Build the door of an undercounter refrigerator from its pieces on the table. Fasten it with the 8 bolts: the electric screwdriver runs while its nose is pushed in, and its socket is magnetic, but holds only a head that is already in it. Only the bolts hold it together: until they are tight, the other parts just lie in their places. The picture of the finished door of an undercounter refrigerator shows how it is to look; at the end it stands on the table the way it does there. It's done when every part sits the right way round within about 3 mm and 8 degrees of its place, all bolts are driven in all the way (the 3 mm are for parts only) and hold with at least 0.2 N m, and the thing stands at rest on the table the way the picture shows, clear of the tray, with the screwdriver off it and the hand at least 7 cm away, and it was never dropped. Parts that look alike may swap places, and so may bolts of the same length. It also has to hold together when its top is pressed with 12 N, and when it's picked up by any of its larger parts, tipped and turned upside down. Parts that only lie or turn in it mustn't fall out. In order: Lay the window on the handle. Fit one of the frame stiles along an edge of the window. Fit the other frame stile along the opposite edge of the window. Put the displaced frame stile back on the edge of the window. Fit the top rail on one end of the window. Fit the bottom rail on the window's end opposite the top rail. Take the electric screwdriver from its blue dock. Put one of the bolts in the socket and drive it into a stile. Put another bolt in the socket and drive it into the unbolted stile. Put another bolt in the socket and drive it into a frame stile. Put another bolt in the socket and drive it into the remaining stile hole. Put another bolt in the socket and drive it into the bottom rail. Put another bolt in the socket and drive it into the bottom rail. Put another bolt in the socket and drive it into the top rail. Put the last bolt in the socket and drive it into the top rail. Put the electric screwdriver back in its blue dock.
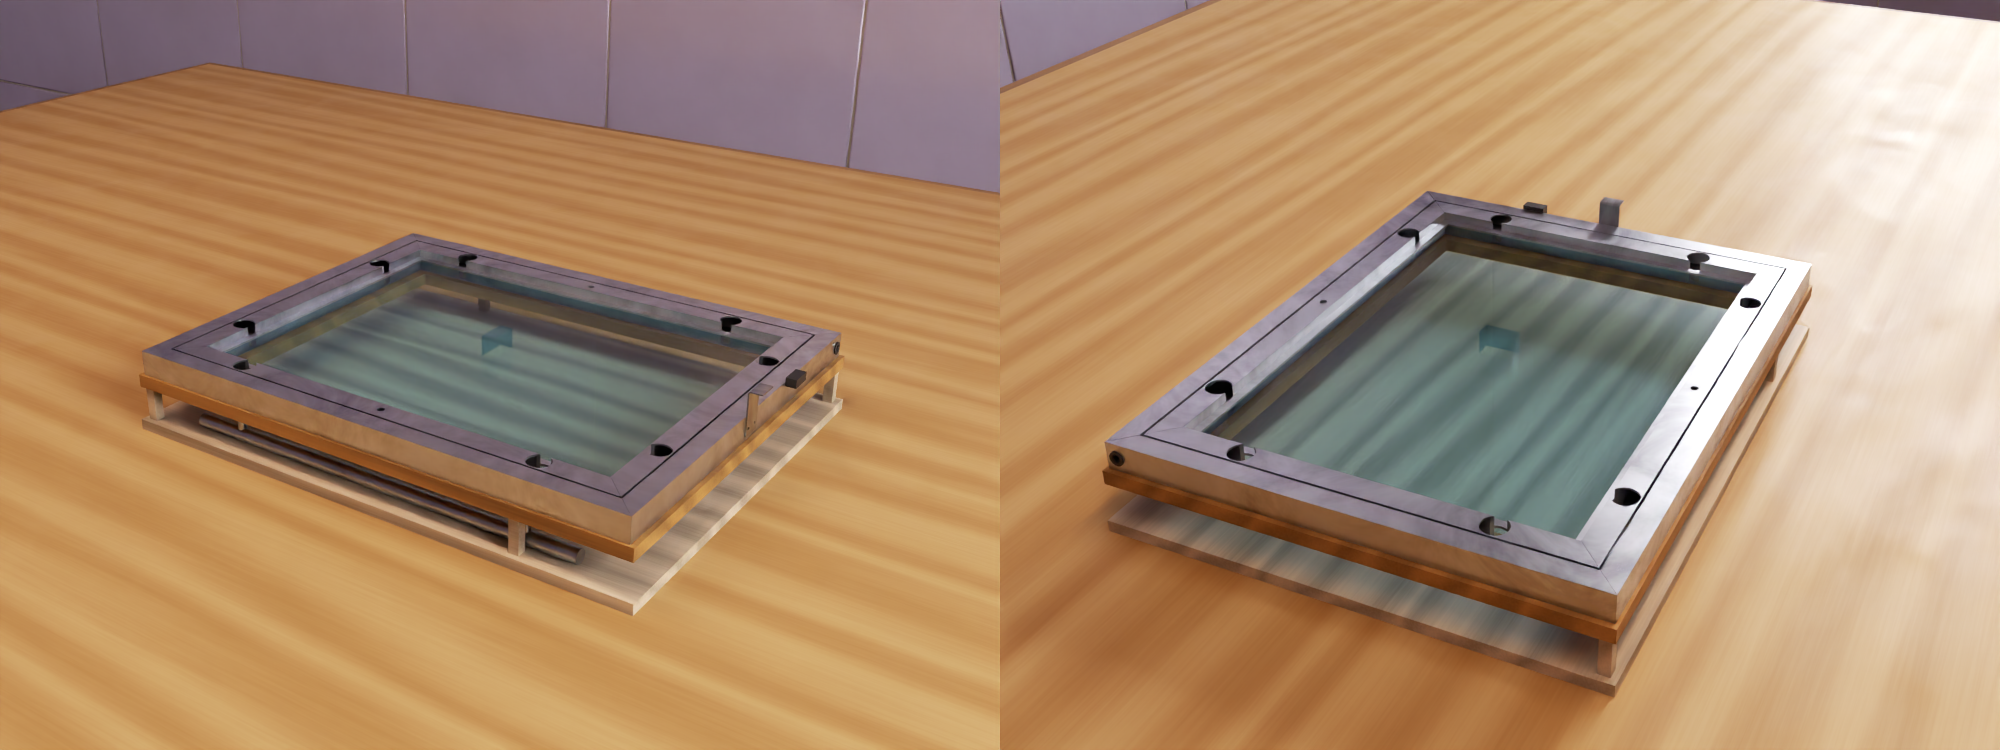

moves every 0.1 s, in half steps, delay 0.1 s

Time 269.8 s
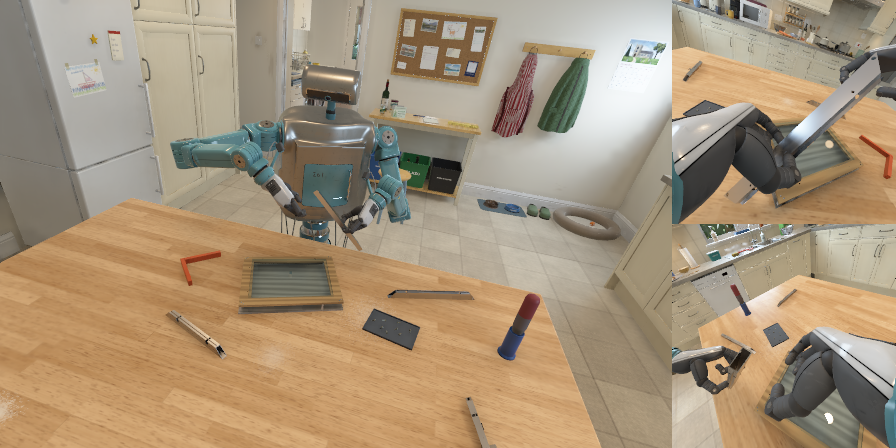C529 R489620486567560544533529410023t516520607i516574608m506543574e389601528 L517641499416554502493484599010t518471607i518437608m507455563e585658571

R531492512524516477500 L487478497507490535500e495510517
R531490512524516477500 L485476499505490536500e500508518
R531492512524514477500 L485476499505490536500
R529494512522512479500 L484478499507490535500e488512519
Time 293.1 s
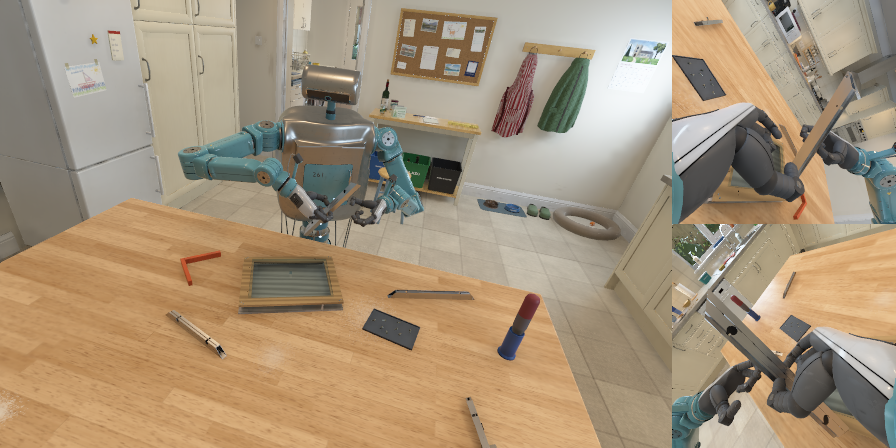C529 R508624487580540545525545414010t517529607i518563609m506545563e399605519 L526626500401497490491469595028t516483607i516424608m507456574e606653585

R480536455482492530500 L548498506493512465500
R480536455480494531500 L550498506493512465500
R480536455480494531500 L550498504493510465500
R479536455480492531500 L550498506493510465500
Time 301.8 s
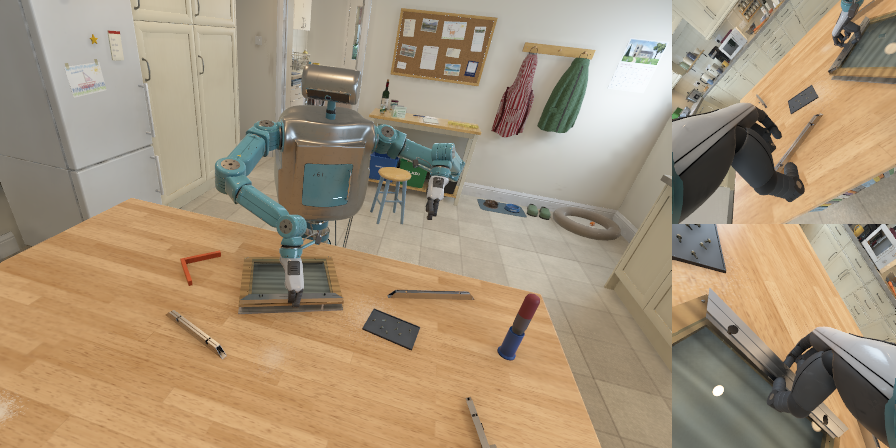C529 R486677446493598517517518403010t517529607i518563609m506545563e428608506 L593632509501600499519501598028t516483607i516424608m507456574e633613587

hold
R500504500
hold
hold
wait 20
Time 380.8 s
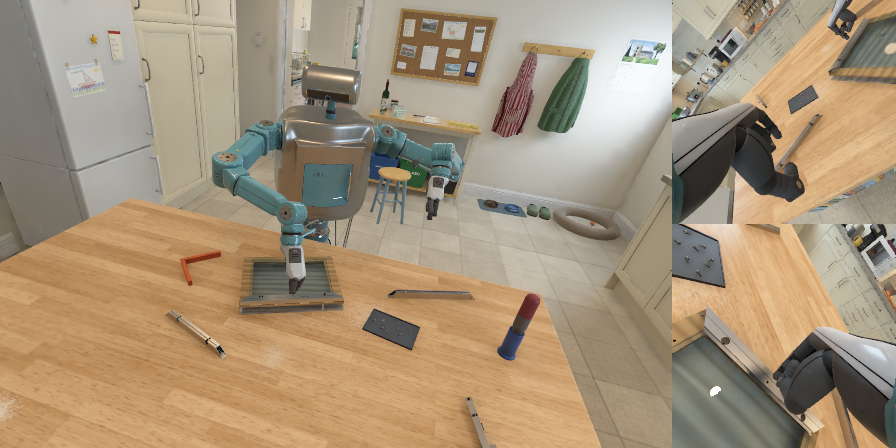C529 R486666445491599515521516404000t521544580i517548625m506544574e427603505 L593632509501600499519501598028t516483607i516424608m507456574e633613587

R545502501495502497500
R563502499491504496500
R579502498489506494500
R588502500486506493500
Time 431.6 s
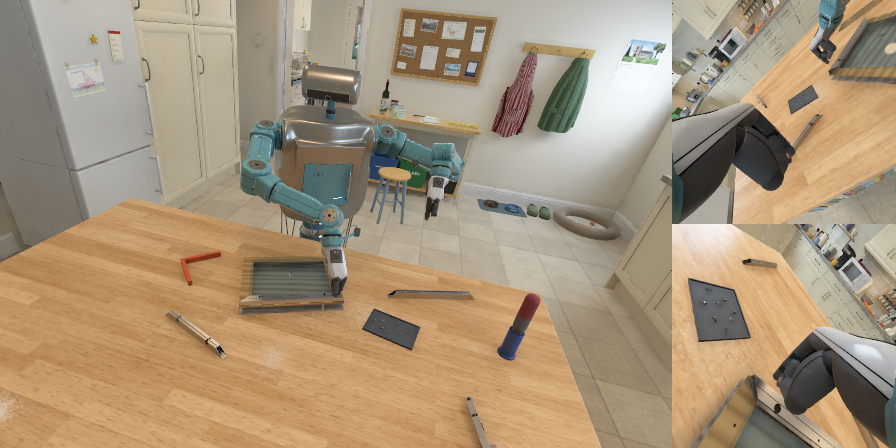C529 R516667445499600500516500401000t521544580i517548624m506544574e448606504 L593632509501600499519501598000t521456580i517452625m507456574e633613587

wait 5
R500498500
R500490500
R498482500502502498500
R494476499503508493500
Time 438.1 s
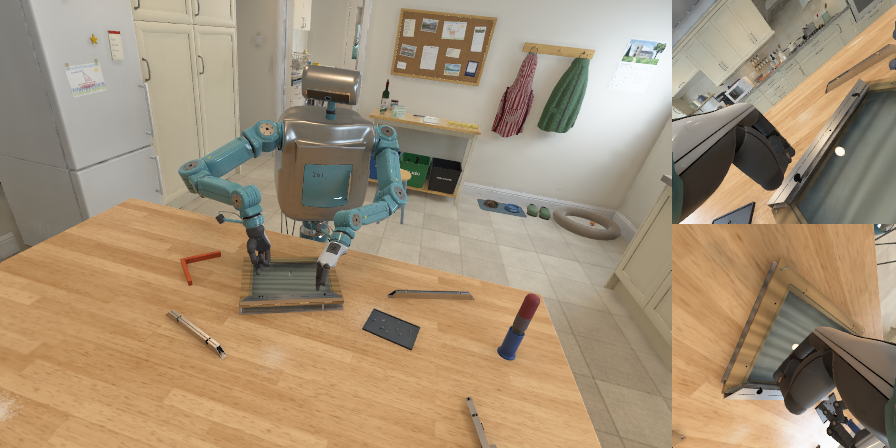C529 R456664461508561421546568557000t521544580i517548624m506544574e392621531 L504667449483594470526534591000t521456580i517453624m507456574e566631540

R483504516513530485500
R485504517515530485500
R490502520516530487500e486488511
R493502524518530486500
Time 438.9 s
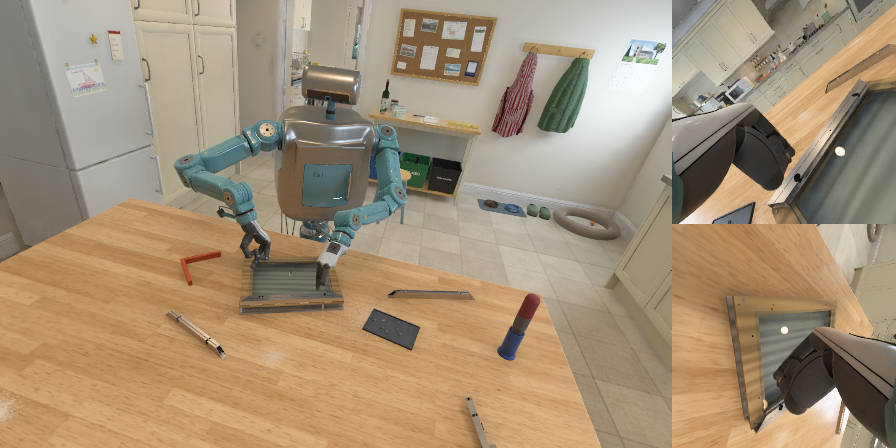C529 R451666471490578438581543541000t521544580i517548624m506544574e387619536 L504667449483594470526534591000t521456580i517453624m507456574e566631540

R499498525518528486500
R499500525518528486500
R499500523518530486500
R499498523520530486500
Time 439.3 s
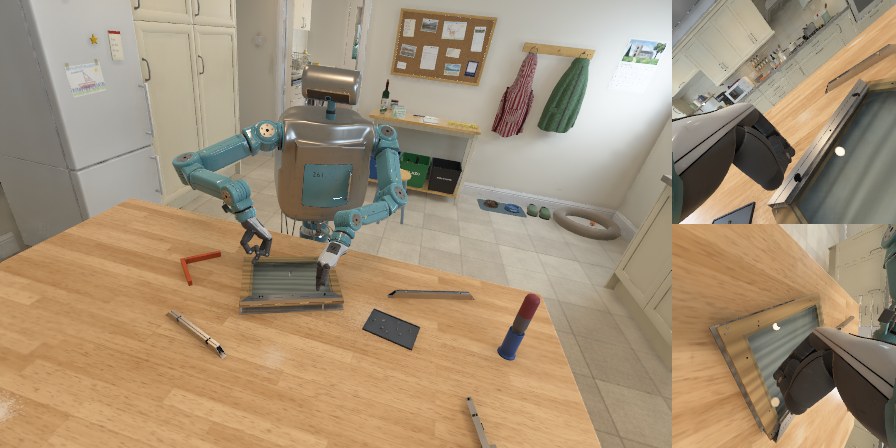C529 R451666477486586452591530527000t521544580i517548624m506544574e385617539 L504667449483594470526534591000t521456580i517453624m507456574e566631540

R497498525520530488500
R497500525518528488500
R497500523518528486500
R499498523518530486500
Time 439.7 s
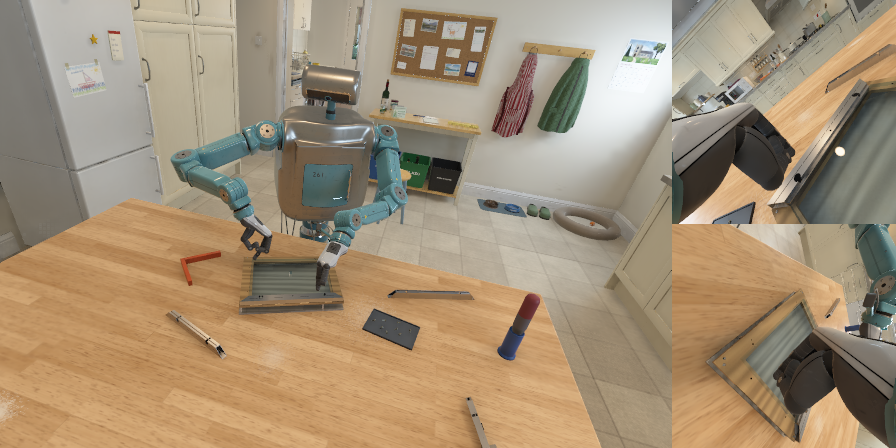C529 R451666483486593467598518510000t521544580i517548624m506544574e382615542 L504667449483594470526534591000t521456580i517453624m507456574e566631540

R499498525518530486500
R497500525518530486500
R495500524518530488500
R495500524518528488500
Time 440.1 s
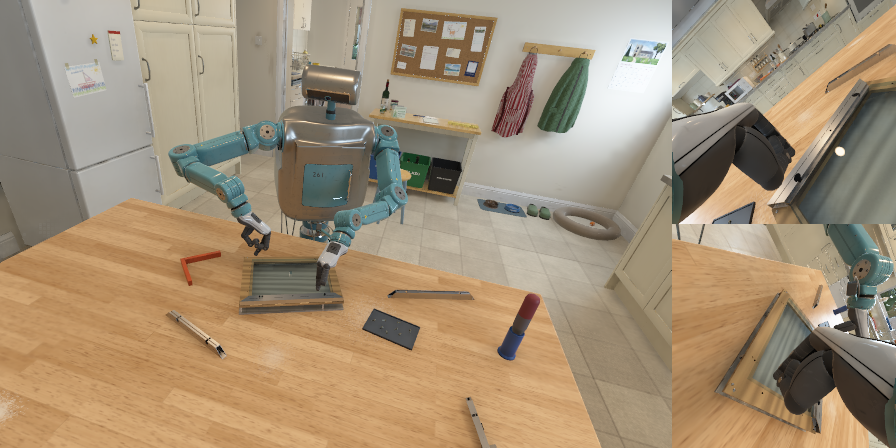C529 R450666489490598484599508486000t521544580i517548624m506544574e379612546 L504666449483594470526534591000t521456580i517453624m507456574e566631540

R497500523518526486500
R499502515511516492500
hold
R500500500
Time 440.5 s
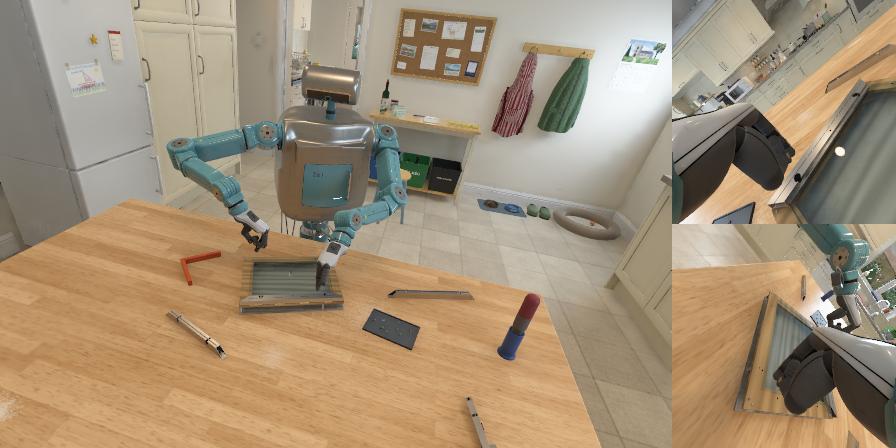C529 R450666493495600493597503475000t521544580i517548624m506544574e377609548 L504666449483594470526534591000t521456580i517453624m507456574e566631540

hold
hold
hold
R499500504504508497500
R496502511509516494500 Le504494497
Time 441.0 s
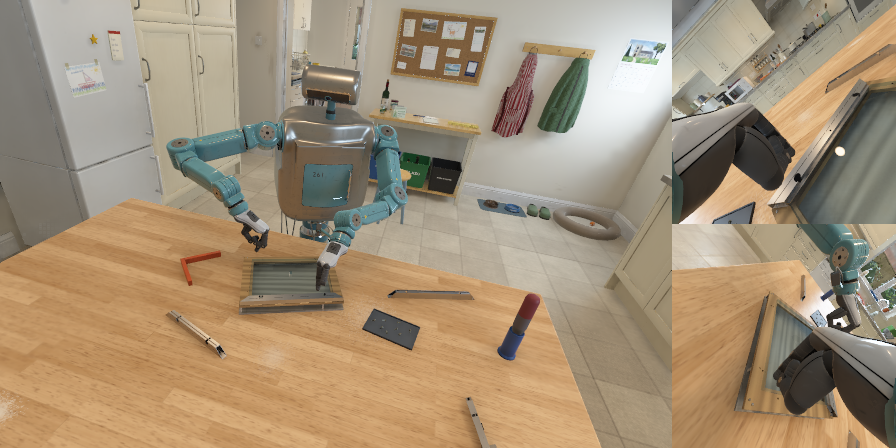C529 R450666493495600494596503473000t521544580i517548624m506544574e377608548 L504667449483594470526534591000t521456580i517453624m507456574e566631540

R497502513511516492500
R498500509507512494500
R499500504504506497500 L500500500
hold
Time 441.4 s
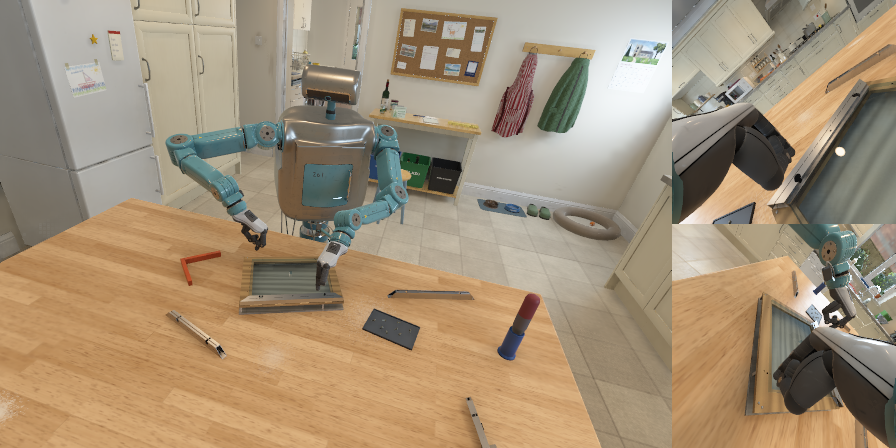C529 R450666495499600499593501464000t521544580i517548624m506544574e376606550 L504666449483594470526534591000t521456580i517453624m507456574e567630539

hold
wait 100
L500502500
L500508500500500502500e504498499
L498516502
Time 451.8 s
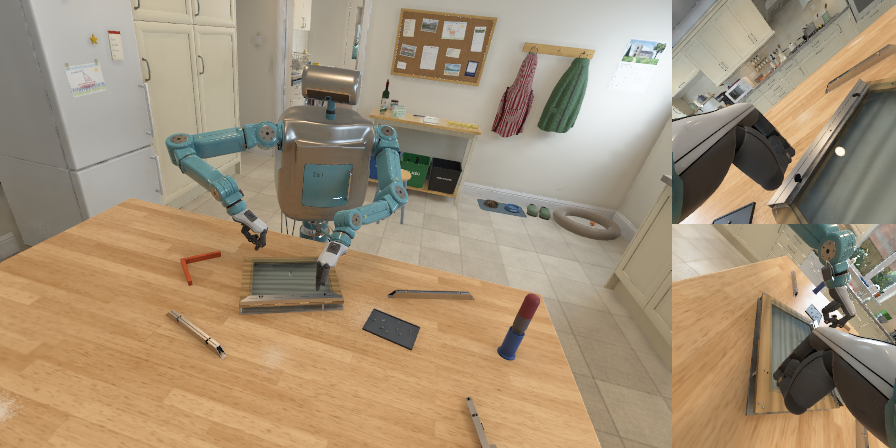C529 R450666495499600500593501465000t521544580i517548624m506544574e376606550 L504667449482594470525534591000t521456580i517453624m507456574e567630539

L498524500e502498500
L496524501
L498518500e500496500
L500512500
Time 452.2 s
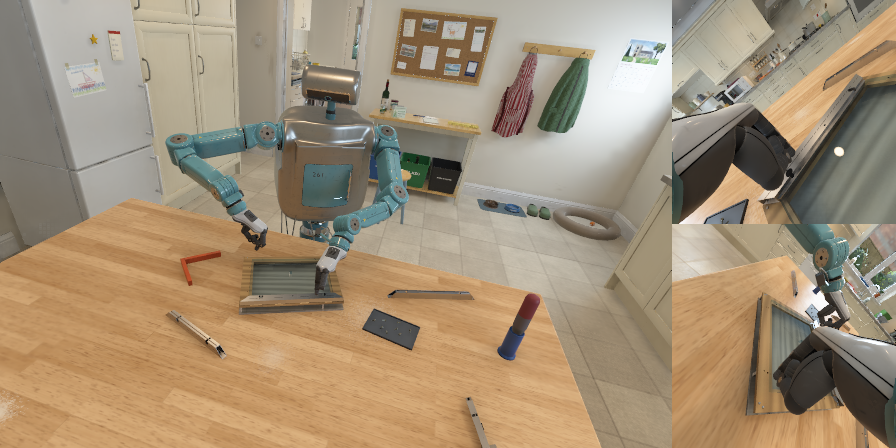C529 R450666495499600500593501465000t521544580i517548624m506544574e376606550 L503672449482594470525534591000t521456580i517453624m507456574e567630539

L500508500e505492497
hold
hold
hold
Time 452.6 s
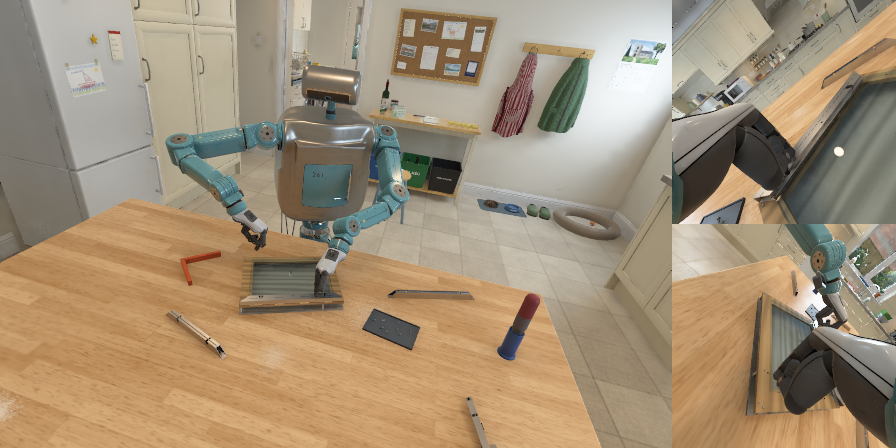C529 R450666495499600500593501465000t521544580i517548624m506544574e376606550 L503673449482594470525534591000t521456580i517453624m507456574e567629539

hold
L502502500
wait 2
L500504500
L500508500
L500510500i499498501
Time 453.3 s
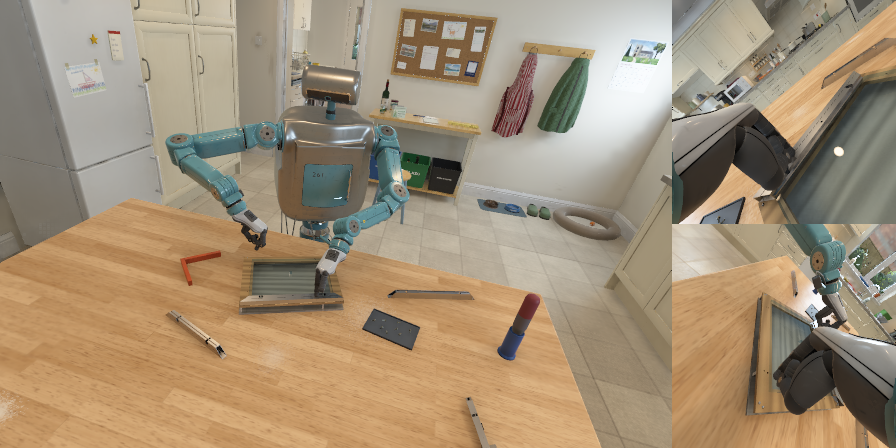C529 R450666495499600499593501465000t521544580i517548624m506544574e376606550 L503673449482594470525534590000t521456580i517453624m507456574e567629539

L500512500
L500514500500500500500
hold
L500516500i500499500
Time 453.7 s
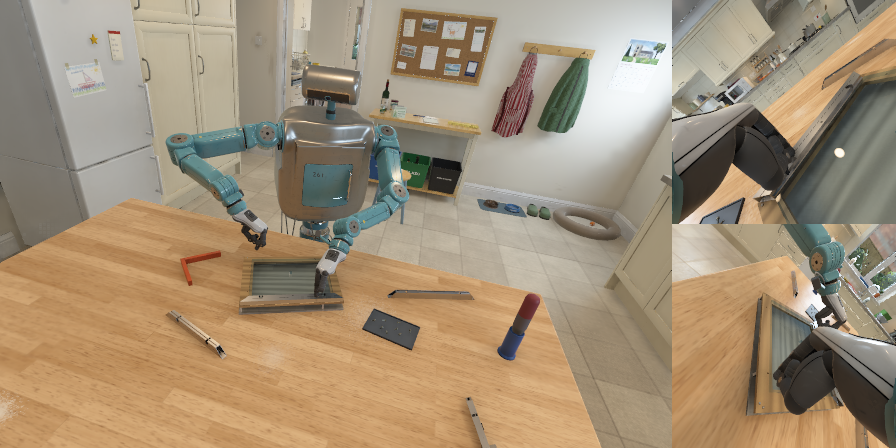C529 R450666495499600499593501465000t521544580i517548624m506544574e376606550 L503673449481593469525535590000t521456580i517453624m507456574e567630539

hold
Li500501500
Li500498501
Li500499501
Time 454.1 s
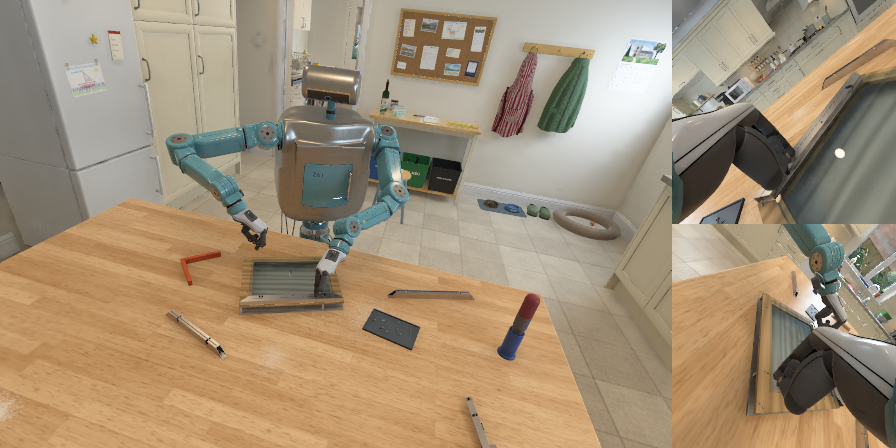C529 R450666495499600499593501465000t521544580i517548624m506544574e376606550 L503673449481593469525535590000t521456580i517453624m507456574e567630539

hold
L500516500i499498501
Li499497501
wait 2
Li499497501e472540524
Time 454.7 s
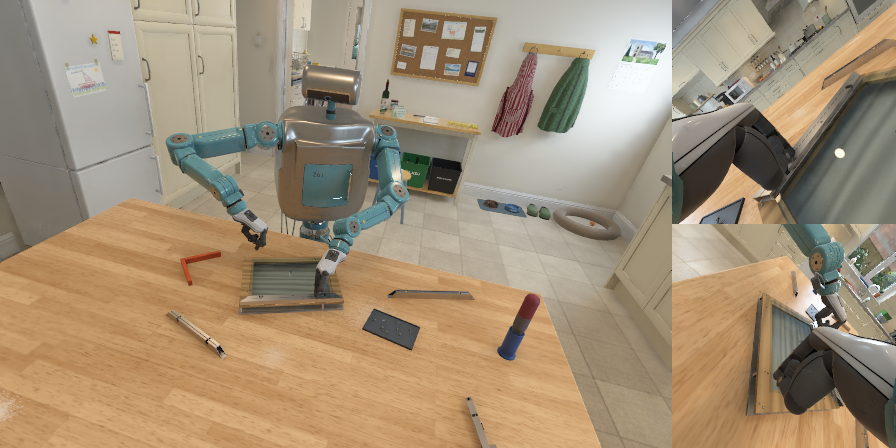C529 R450666495499600499593501465000t521544580i517548624m506544574e376606550 L503673449481593469525535590000t521456580i517453624m507456574e567630539

hold
R500506500
R502512498
R502520498
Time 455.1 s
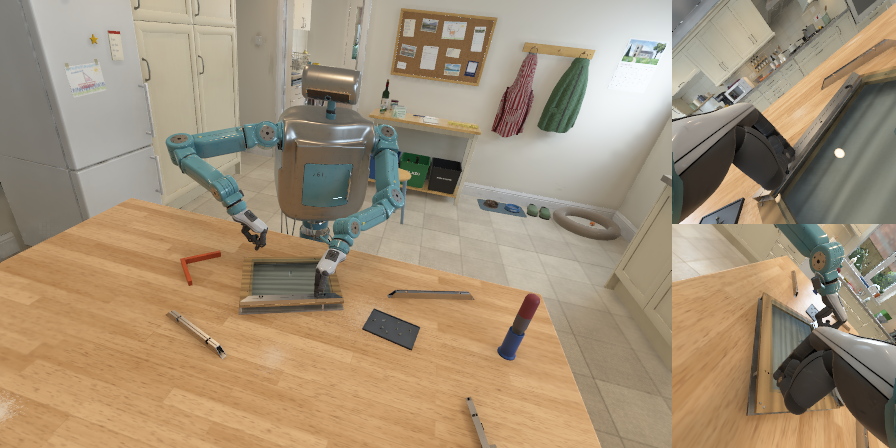C529 R450667495499600499593501464000t521544580i517548624m506544574e376606550 L503673449481593469526535590000t521456580i517452624m507456574e564635542

R500528500 Li499497501
R500532500502500498500
R502532500
R502524498
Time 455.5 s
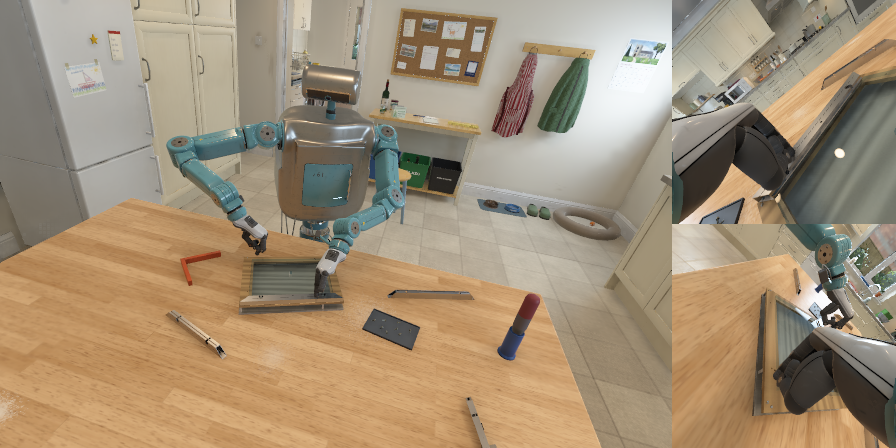C529 R450673495500600500593500464000t521544580i517548624m506544574e376609550 L503673449481593469526535590000t521456580i517452624m507456574e564635542

R499514496
R501506494
R501502494
R501500494
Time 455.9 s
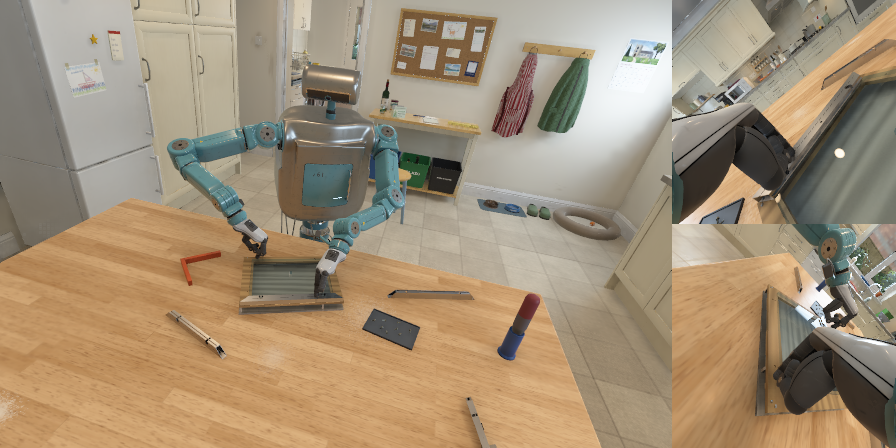C529 R450674495500600500594500465000t521544580i517548624m506544574e377611549 L503673449481593469526535590000t521456580i517452624m507456574e564635542

R499500494
R498502492
R500502492
R501500494i499503501
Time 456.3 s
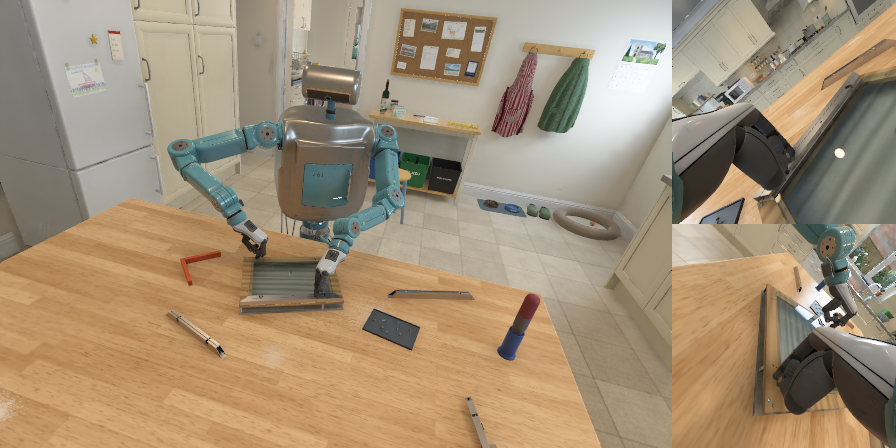C529 R450674494500600500594500465000t521544580i518547624m506544574e377611549 L503673449481593469526535590000t521456580i517452625m507456574e564635542

R500500492
hold
R500502492i499503501
R501502494
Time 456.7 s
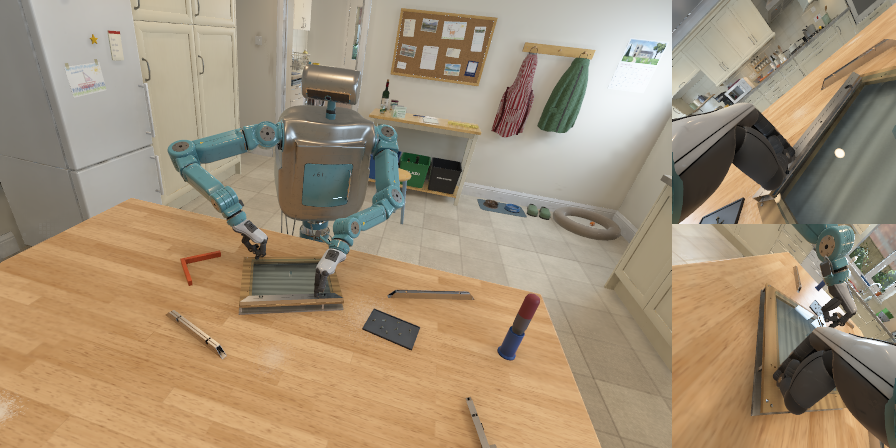C529 R450674493500600500593500465000t521544580i517547624m506544574e378612549 L503673449481593469526535590000t521456580i517452625m507456574e564635542

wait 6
Ri499504501
hold
hold
Ri499505501
Ri500500499
Ri499504501
Ri500502501
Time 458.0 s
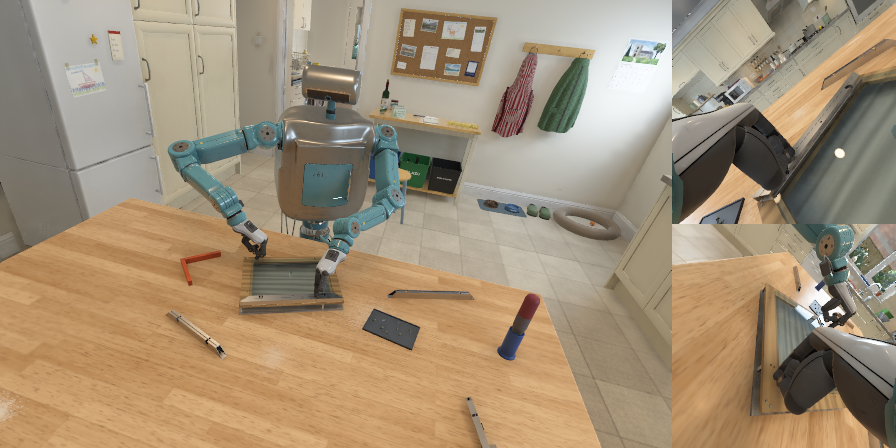C529 R450674493500600500593500465000t521544580i518547623m506544574e378612548 L503673449481593469526535590000t521456580i517452625m507456574e564635542

Ri501496499
Ri501495499
Ri500498500
hold
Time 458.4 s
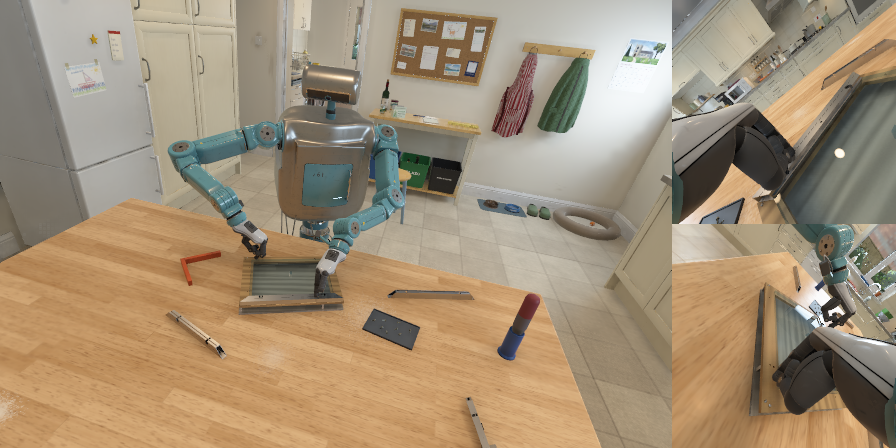C529 R450674493500600500593500464000t521544580i518543622m506544574e378612548 L503673449481593469526535590000t521456580i517452625m507456574e564635542

Ri499503502
Ri499503502
hold
Ri500503501
hold
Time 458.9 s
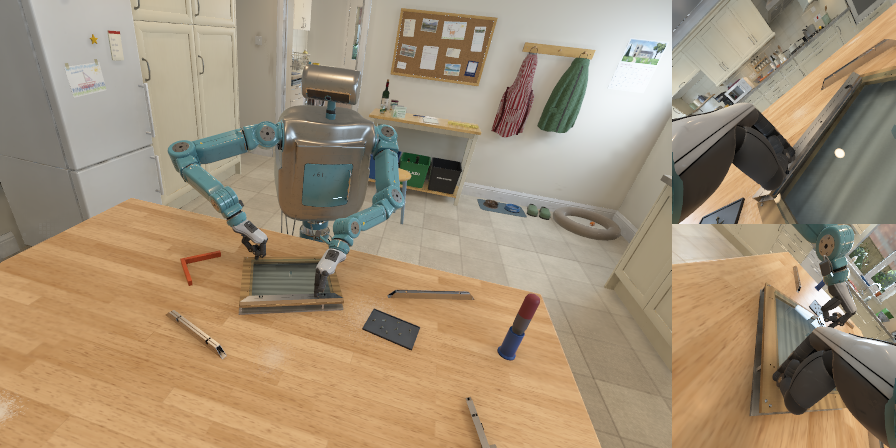C529 R450674493500600500593500465000t521544580i517546624m506544574e378612548 L503673449481593469526535590000t521456580i517452625m507456574e564635542

hold
Ri499503501
hold
Ri499504501
hold
Ri499504501
hold
Li500498501
Ri499505502
hold
Ri499506502
Ri499505501 Li500499500
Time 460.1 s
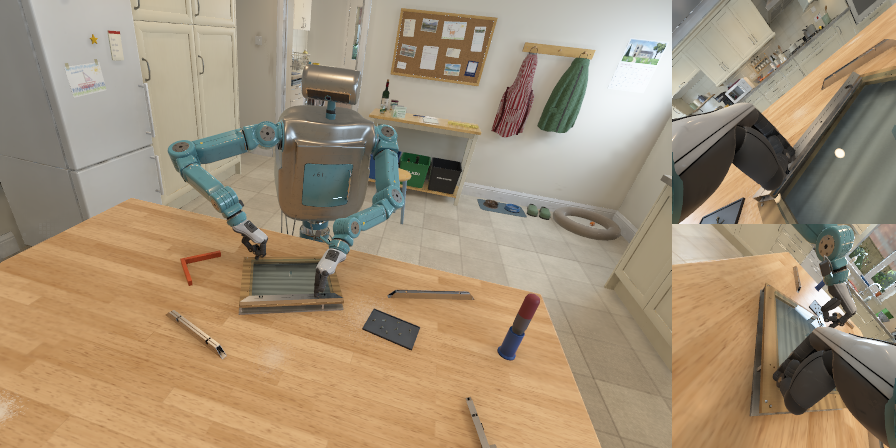C529 R450674493500600500593500465000t521544580i517547624m506544574e378612548 L503673449481593469525535590000t521456580i517452625m507456574e564635542

Ri499505502
Ri499503501
Ri499504501
Ri499503501
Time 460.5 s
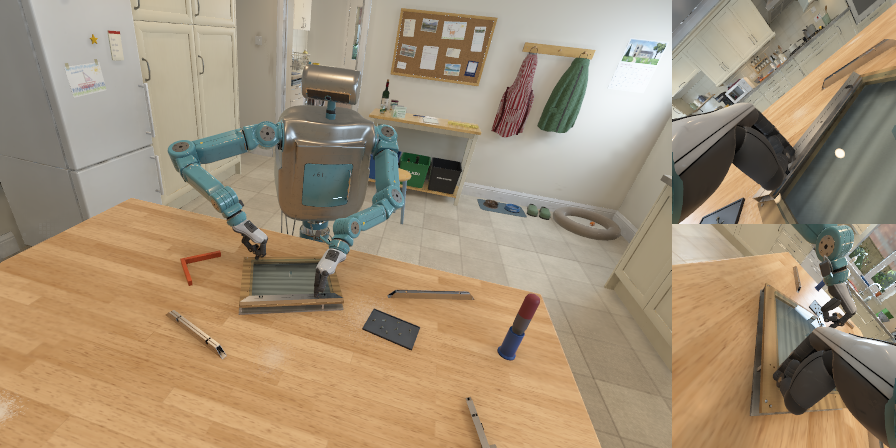C529 R450674493500600500593500465000t521544580i517547624m506544574e378612548 L503673449481593469525535590000t521456580i517452624m507456574e564635542

hold
Ri499505502
Ri499504501
Li499500500
Ri499505502
Ri498508502 Li500501499
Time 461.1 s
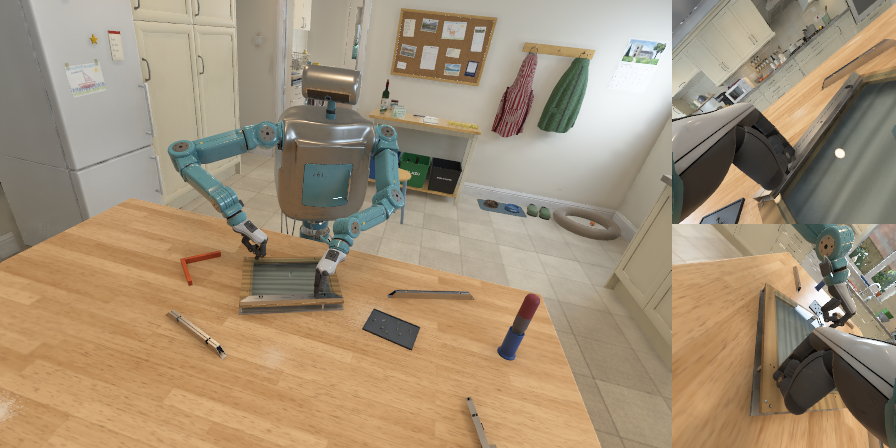C529 R450674493500600500593500465000t521544580i517547624m506544574e378612548 L503673449481593469526535590000t521456580i517452624m507456574e564635542

Li500503499
hold
Ri498510503
Ri499504501 Li501506498
hold
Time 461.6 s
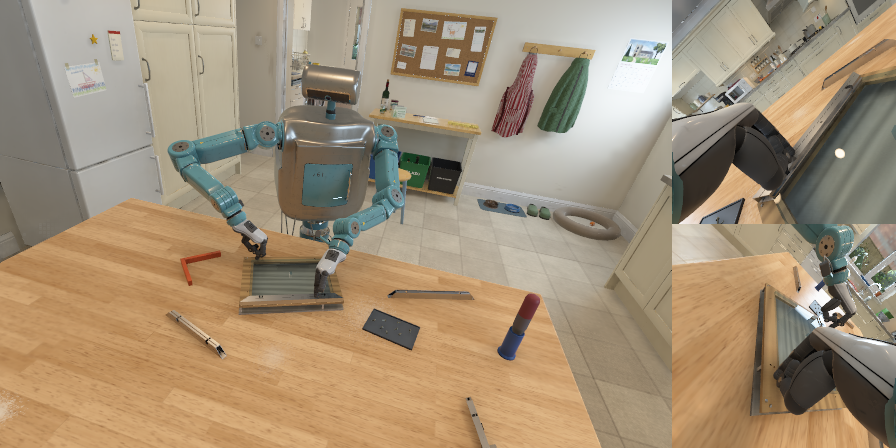C529 R450674493500600500593500465000t521544580i517549624m506544574e378612549 L503673449481593469526535590000t521456580i517452624m507456574e564635542

Ri499503501 Li501507497
Ri499503501
Ri499502501 Li501505497
Ri500501500
